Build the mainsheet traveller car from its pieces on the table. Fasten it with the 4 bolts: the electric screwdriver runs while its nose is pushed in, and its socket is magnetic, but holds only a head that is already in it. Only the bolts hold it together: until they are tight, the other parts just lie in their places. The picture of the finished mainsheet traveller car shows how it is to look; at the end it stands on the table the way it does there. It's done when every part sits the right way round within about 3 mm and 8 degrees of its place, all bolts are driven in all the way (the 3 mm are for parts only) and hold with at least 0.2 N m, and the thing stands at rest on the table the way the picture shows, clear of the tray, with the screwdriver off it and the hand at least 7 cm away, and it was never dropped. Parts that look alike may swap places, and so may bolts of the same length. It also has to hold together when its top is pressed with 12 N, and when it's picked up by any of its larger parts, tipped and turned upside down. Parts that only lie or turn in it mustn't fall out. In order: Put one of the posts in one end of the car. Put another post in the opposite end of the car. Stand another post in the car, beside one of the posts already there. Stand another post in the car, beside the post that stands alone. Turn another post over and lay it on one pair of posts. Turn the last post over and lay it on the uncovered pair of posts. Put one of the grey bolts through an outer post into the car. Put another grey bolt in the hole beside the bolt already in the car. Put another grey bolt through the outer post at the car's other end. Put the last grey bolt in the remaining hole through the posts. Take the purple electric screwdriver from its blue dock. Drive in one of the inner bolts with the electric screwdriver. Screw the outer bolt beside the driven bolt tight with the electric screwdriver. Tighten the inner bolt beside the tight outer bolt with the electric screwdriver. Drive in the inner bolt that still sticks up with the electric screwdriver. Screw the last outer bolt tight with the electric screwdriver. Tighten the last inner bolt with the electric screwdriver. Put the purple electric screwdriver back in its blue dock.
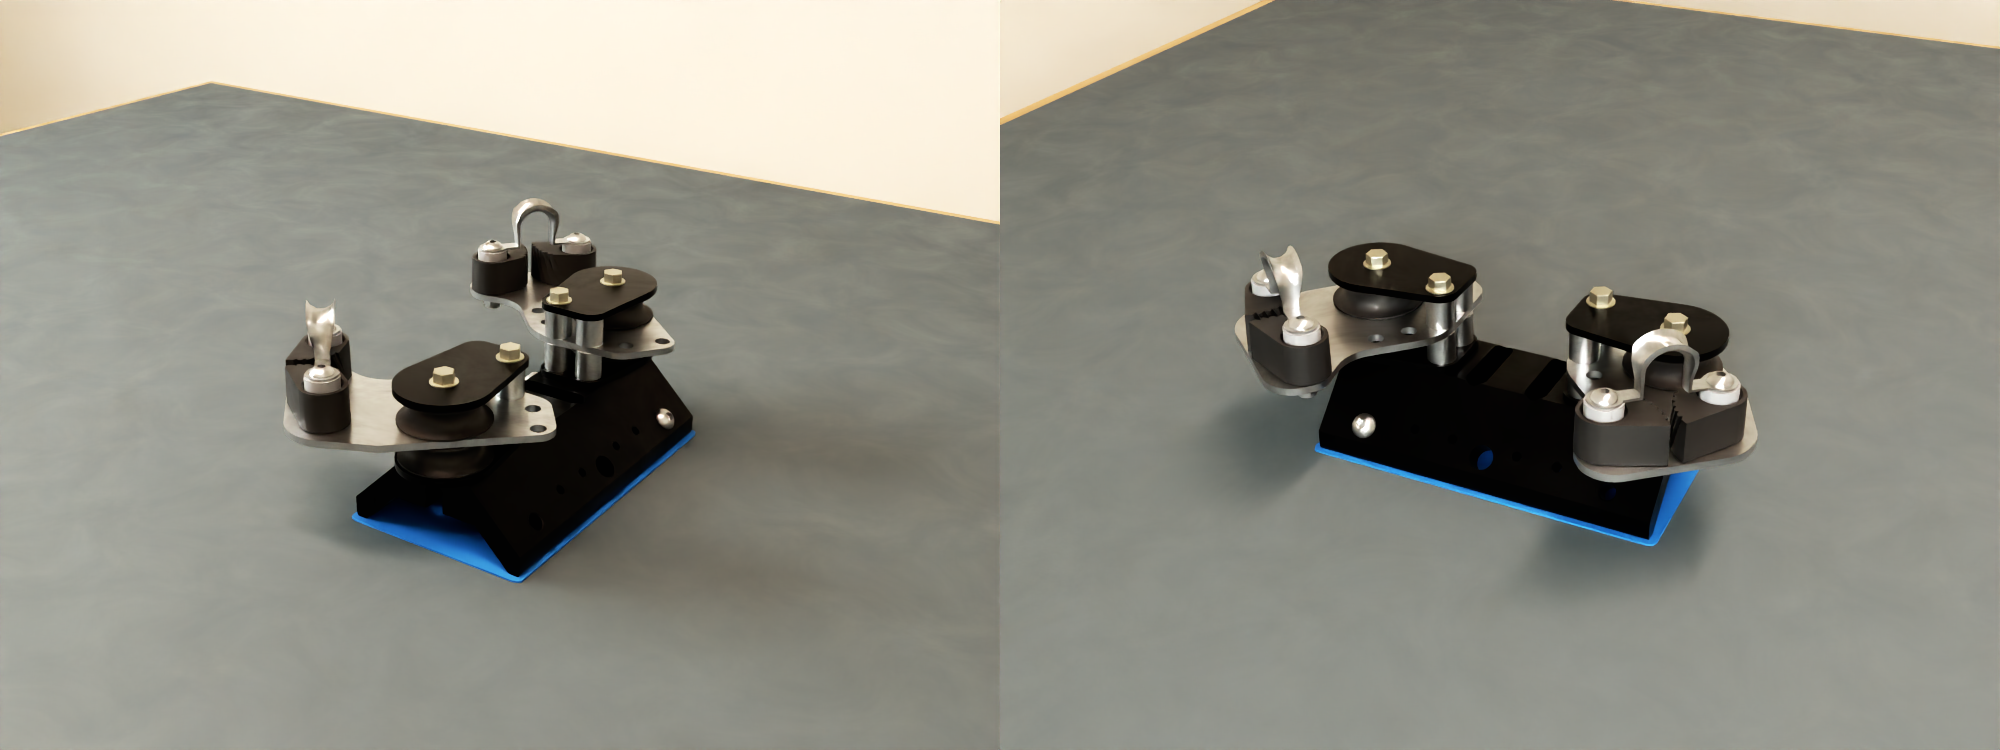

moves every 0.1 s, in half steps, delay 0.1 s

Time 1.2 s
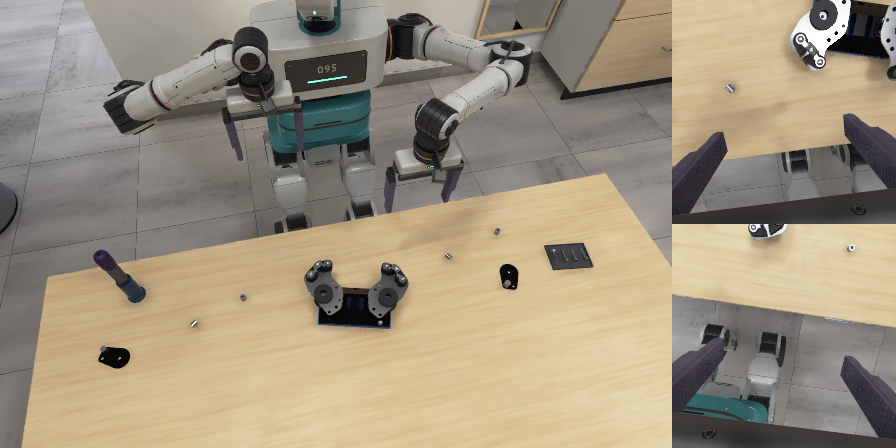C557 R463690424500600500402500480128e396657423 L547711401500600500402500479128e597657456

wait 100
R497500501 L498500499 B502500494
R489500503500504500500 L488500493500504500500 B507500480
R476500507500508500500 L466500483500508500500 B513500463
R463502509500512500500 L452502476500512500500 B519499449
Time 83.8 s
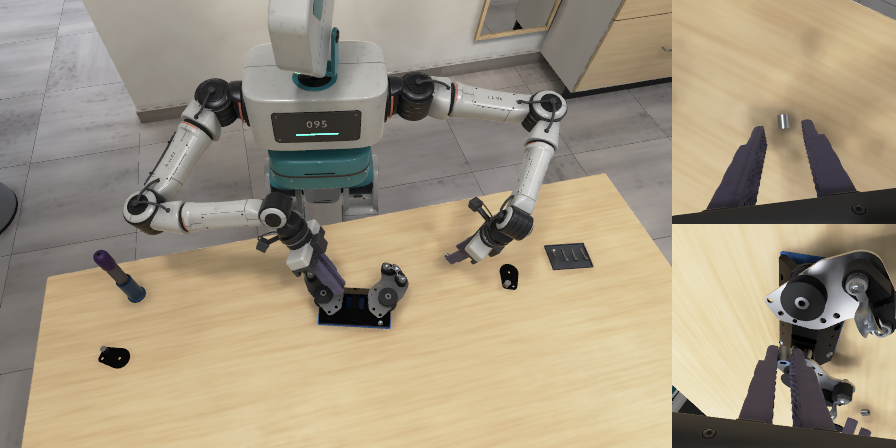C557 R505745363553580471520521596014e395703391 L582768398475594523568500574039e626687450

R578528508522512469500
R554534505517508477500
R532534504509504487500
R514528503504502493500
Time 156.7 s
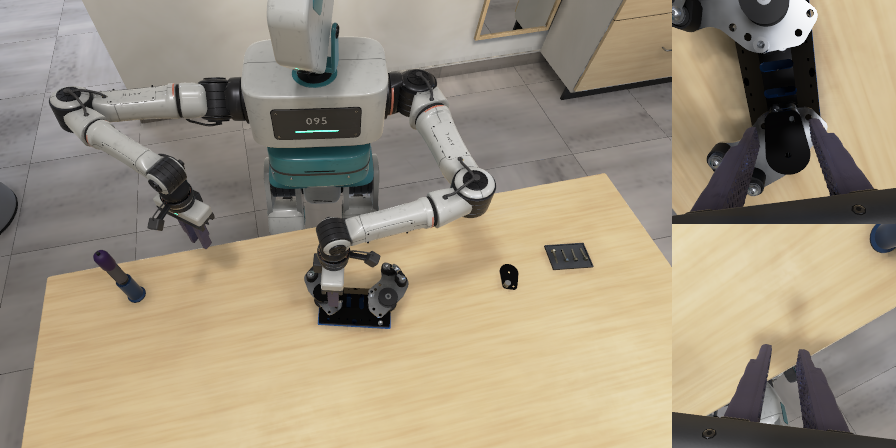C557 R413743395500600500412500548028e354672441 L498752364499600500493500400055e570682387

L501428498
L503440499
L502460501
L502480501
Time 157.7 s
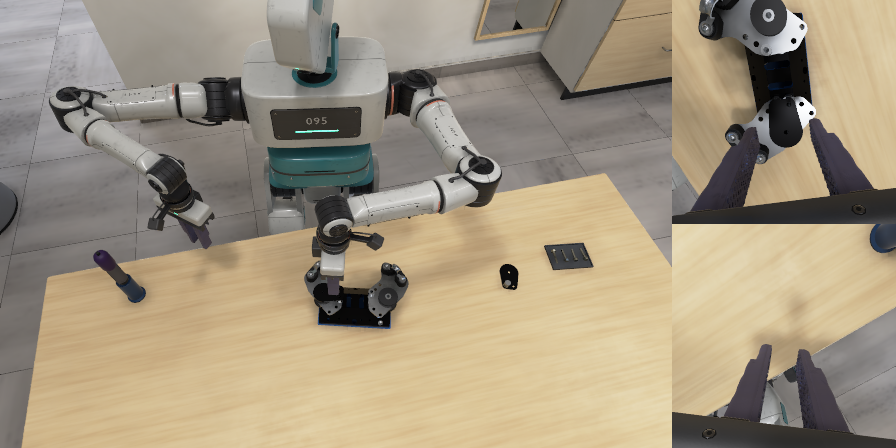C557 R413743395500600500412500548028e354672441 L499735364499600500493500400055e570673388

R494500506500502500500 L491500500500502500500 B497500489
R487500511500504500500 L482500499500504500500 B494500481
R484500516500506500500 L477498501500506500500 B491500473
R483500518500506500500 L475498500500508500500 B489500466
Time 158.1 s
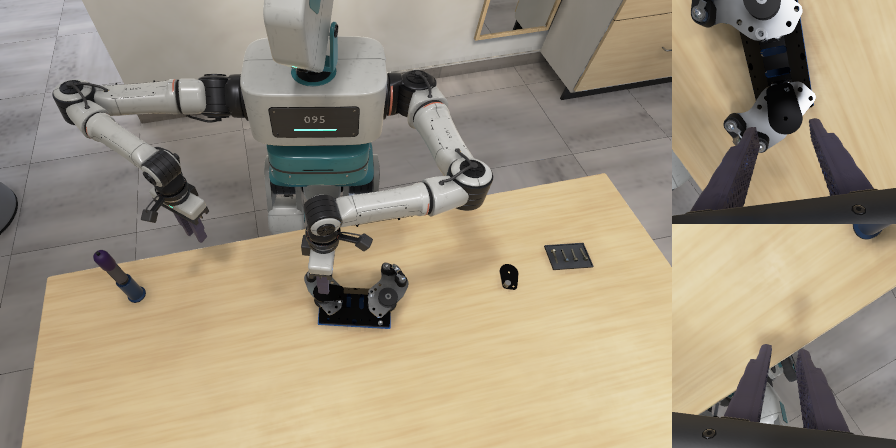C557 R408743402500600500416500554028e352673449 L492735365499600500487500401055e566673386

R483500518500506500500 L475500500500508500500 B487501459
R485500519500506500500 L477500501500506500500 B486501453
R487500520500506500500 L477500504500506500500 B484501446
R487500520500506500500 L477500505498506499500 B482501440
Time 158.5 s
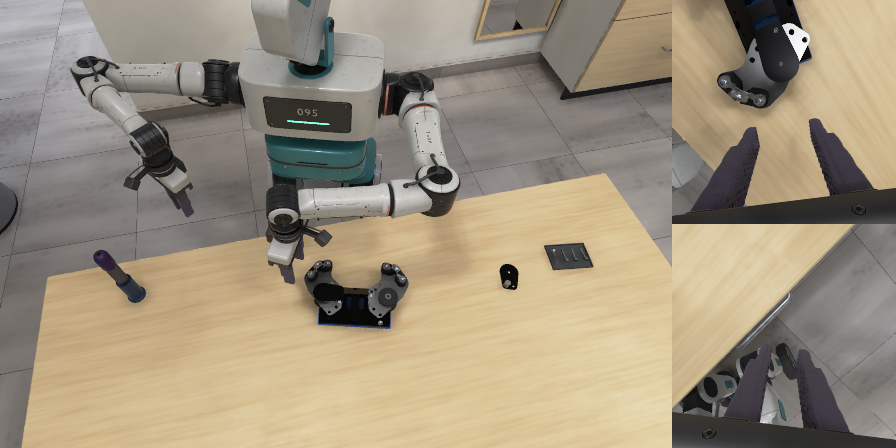C557 R397743423501600500427501568028e350679478 L472735372500600501469501405055e549673383

R489500519500506500500 L477500505497504501500 B480501436
R492500518501506503500 L481498506499504502500 B479501432
R494500515501504503500 L485500506500504500500 B477501427
R495500513500504500500 L485500506500504500500 B476502424
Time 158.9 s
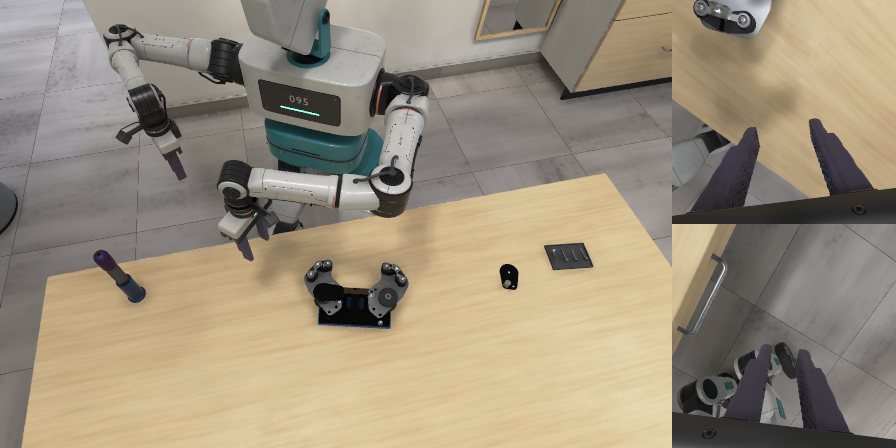C557 R388743457500600500446500584028e356685519 L448735389500600501447500415055e526673382

R495500513 L487500507500504500500 B476502422
R499498511502502501500 L493500505 B476502420
R499498506502502501500 L494500503499502502500 B475502419
R500500504 B475502419
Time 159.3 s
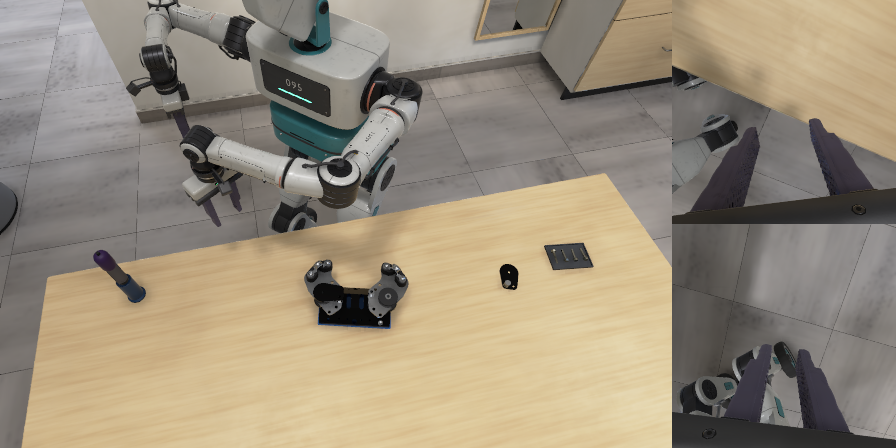C557 R388743495500600500470500595028e374689563 L428735414501600501426501433055e501673388

L499498502 B475502419
L500500500 B476502420
R501500498 L501500498 B477502423
R498500495 L505500496 B477501426
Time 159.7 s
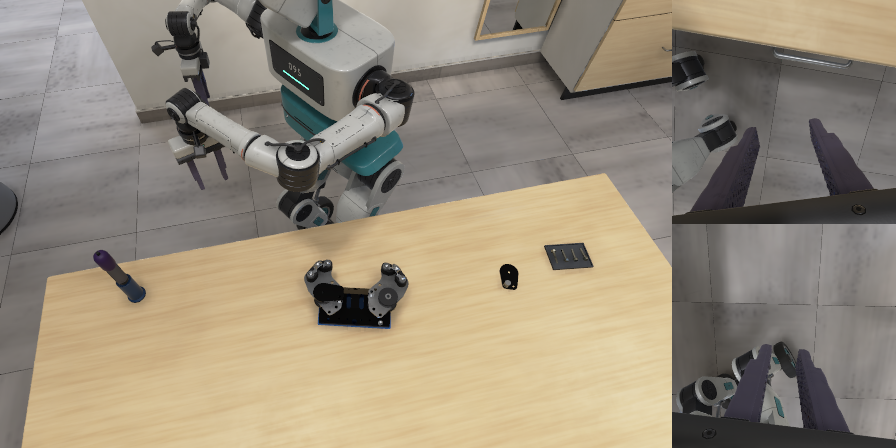C557 R397743531500600499495501600028e402689601 L416735442500600500411500454055e480673399

R498500492500498500500 L507500492500498500500 B478501429
R499500490500496500500 L506500489500496500500 B480501434
R496500486 L507500488 B481501439
R494500483500496500500 L507502483502496501500 B483501444
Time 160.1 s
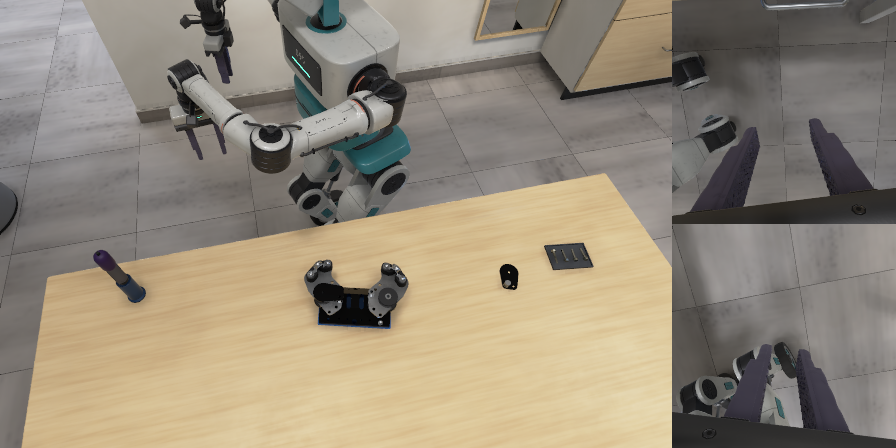C557 R412743556500600499515501599028e431687626 L412735466500600500404500472055e466673411

R494500483500496500500 L507500483500494500500 B485501449
R494500483501496498500 L508500482500494500500 B486501456
R489500483500494500500 L508500482500496500500 B488500463
R490498481500494500500 L507500479500494500500 B491500470
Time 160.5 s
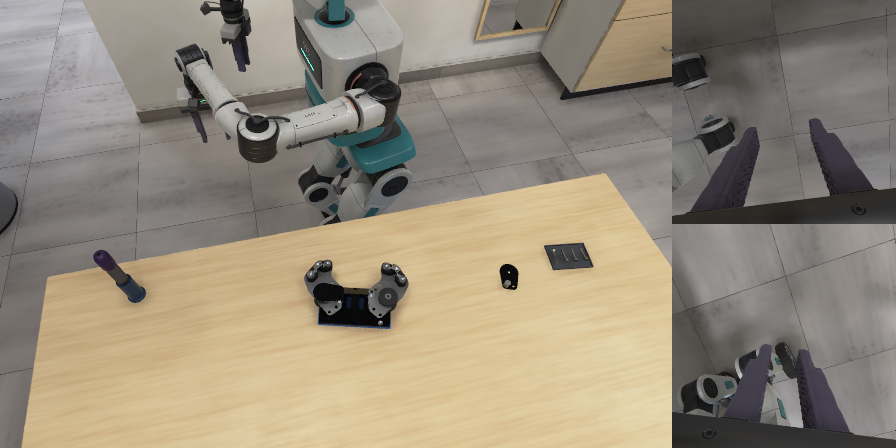C557 R424743570500600500526500597028e452682638 L414735480500600500401500483055e459673418

R488500480500494500500 L508500477501494498500 B494500478
R487500477500494500500 L507502474501494498500 B496500485
R487500477500494500500 L507500474500494500500 B498500493
R486500476500492500500 L508500473500492500500 B496500504
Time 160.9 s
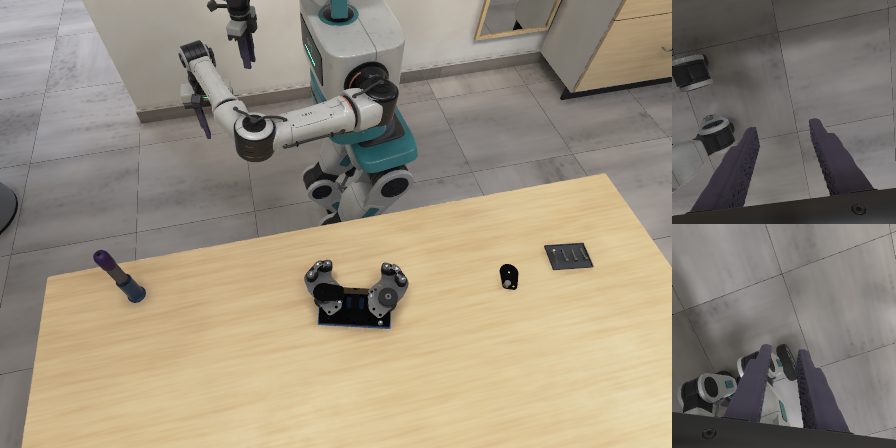C557 R427743572500600500527500596028e458676641 L416735482500600500401500485055e457673419

R482500470500490500500 L511500467500490500500 B491500518
R482498463500490500500e456468471 L517500461500490500500 B483500534
R482498458500488500500 L520498456500488500500 B476499547
R485500457499488502500 L523500458500488500500 B471498558
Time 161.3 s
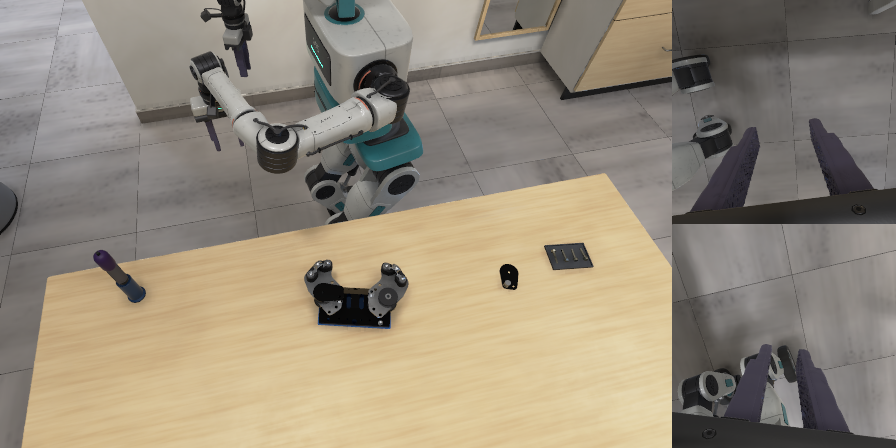C557 R425743559501600500513500599028e448669633 L427735468500600500405500470055e470673411

R489500462499490502500 L522500464500490500500 B467498565
R494498469499492502500 L519498474500492500500 B466498568
R497498480499494502500 L513498484 B466498567
R498500495498498499500 B469498562
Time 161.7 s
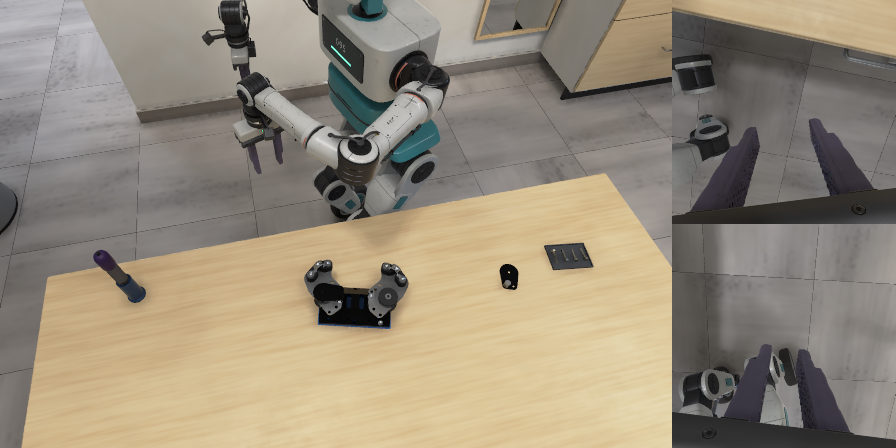C557 R431742537500600500486500599028e433663613 L457735450499600501416500445055e511674403

R500500509498502499500 L494500506 B474499553
R497500521500506500500 L482502515499504497500 B480499541
R498502533500508500500 L473502524501508498500 B487499527
R497502542500510500500 L467500530500512500500 B495500512
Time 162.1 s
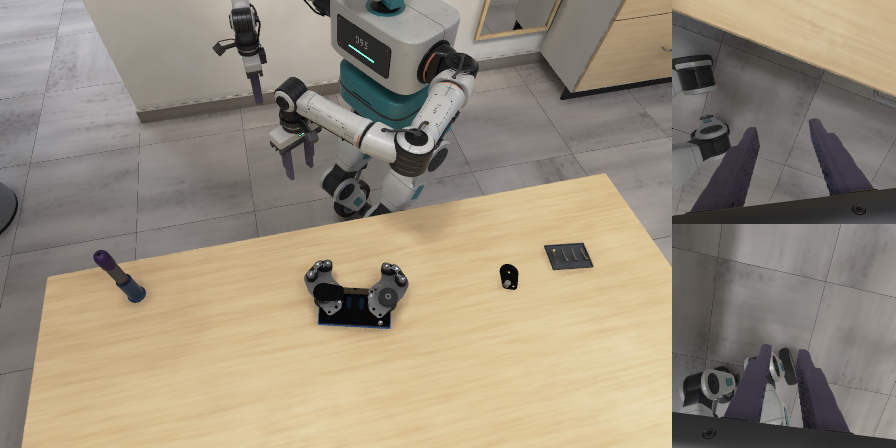C557 R438742530500600500473500596028e430663603 L476735447500600501424500435055e540674408

R499502543500512500500 L466500529500512500500 B501500506
R499500527500508500500 L477502517500506500500 B507500512
R501500503500500500500 L497502501 B511500524
R500500479502494501500 L513500484500496500500 B516501535
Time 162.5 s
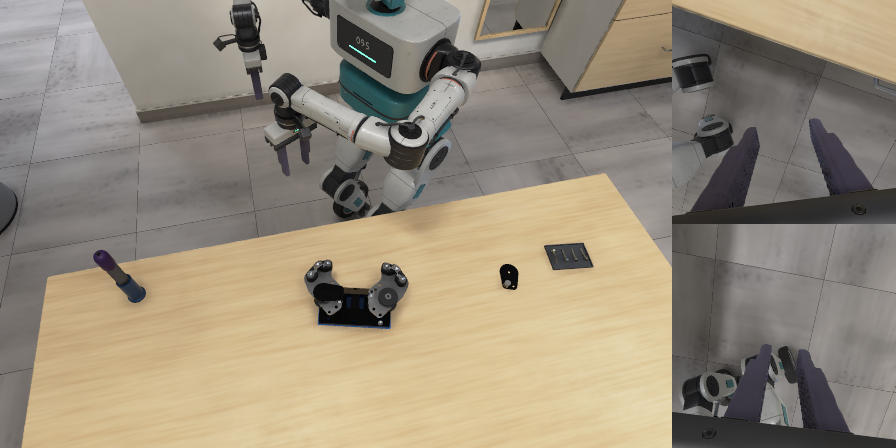C557 R437743533500600499476501597028e432669609 L473735449500600501422500437055e537674412

R500500470503492499500 L523500479500492500500 B520501545
R501500469501492498500 L525500480500492500500 B523501553
R500500470500492500500 L523500483500492500500 B526501560
R503500474500494500500 L523500487500492500500 B529502566
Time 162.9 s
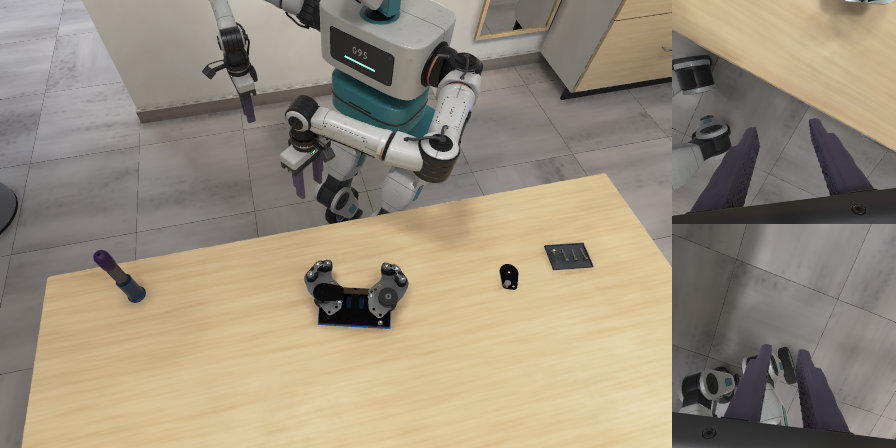C557 R433743504500600500456500590028e414665580 L484735429500600500436500423055e552674404

R505500475500494500500 L519502490500494500500 B532502571
R506500481498494499500e497498480 L516502491500494500500 B533503575
R505500487498496499500 L515500494 B534503577
R505500491 L513500498500498500500 B534503578
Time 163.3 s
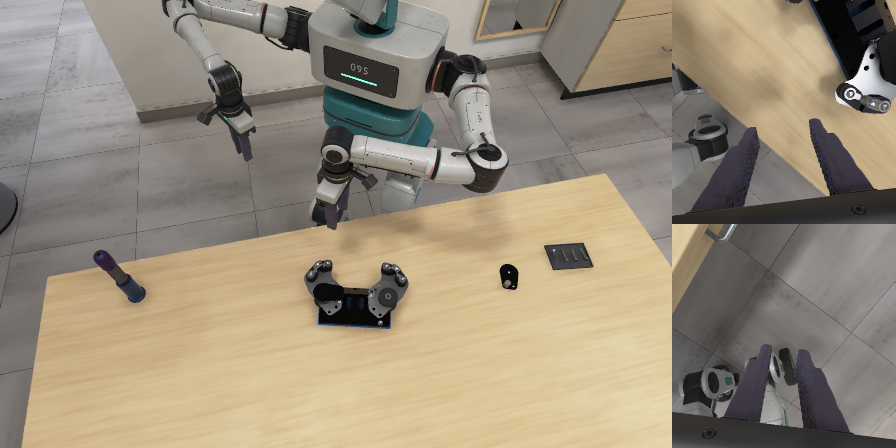C557 R434743464501600500434500575028e398662534 L504735405499600500460500408055e576674397

R503500495499498502500 B534502577
L500500500 B533502574
R495500504500502500500 L495498502 B531502570
R493498508 L490498501501502498500 B529502565
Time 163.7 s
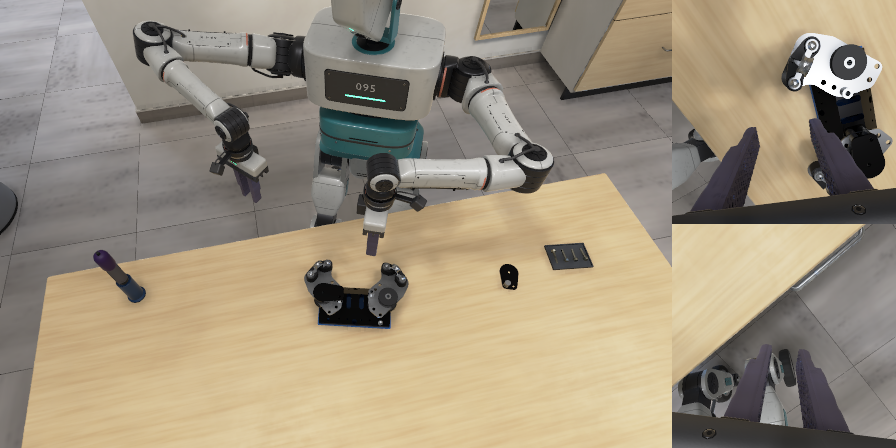C557 R444743427500600500418500557028e392661485 L525735388499600500483500402055e598674397

R491498511498504499500 L488498500500504500500 B526501559
R490500515498504499500 L482500499500506500500 B522501551
R486500517500506500500 L478500499500506500500 B519501543
R483500518500508500500 L476500498500506500500 B515501533
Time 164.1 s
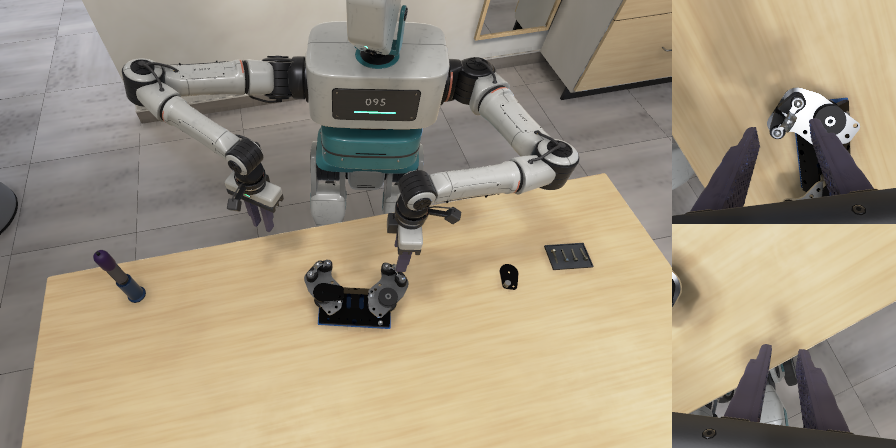C557 R453743405500600500410500544028e393663453 L540735377499600500497500400055e611674399

R479500521500508500500 L472500496500508500500 B510500523
R476500523500508500500 L467500498500508500500 B505500513
R475500525500508500500 L464498499498508499500
R478500520500508500500 L470498497498508499500
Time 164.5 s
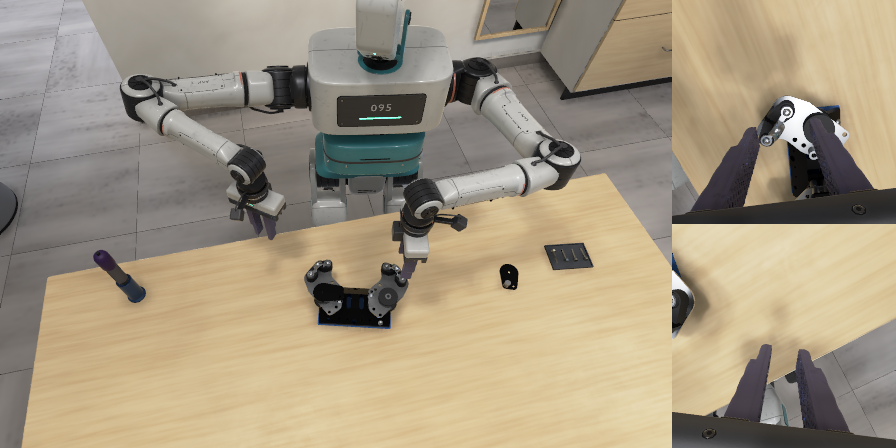C557 R454743401500600500410500545028e393667444 L540735374499600501497501400055e612674399

R485500515500506500500 L479500497500506500500
R492500507 L489500499
R496500503 L496500500499502502500
hold
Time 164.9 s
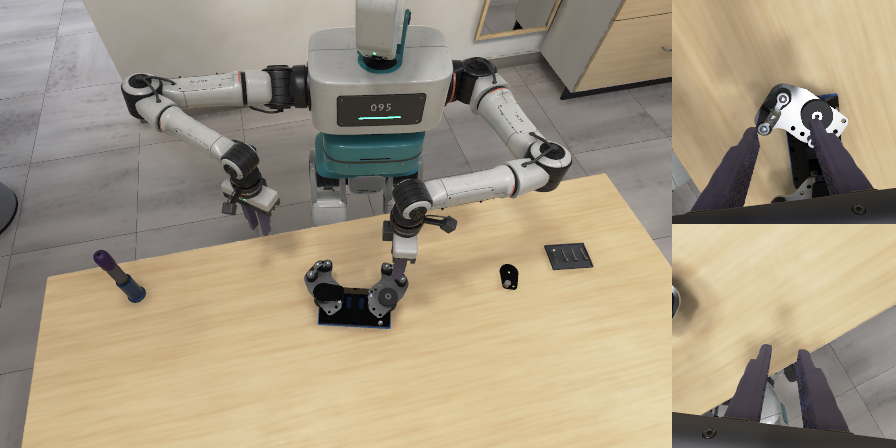C557 R451743404501600500412501548028e391671450 L536735373500600501493501400055e607674397

L500500500500500500500
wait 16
L502500501
L512502500
L523504499500502500503
